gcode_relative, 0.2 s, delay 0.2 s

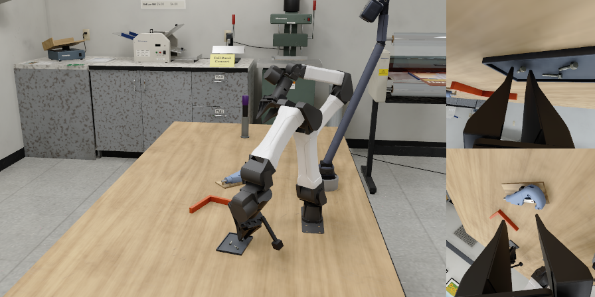R 266 -211 213, 40 47 -78, -71 -38 -59, 33. L 272 489 18, 42 -48 -77, 75 66 0, 17. Camera 153 1757 693, 13 -95 -30, -99 -14 0

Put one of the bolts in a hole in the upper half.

T1 G91 G1 X0.0 Y0.0 Z0.0 A0.0 B0.0 C0.0 S33.4
T2 G91 G1 X0.0 Y0.0 Z0.0 A0.0 B0.0 C0.0 S10.4
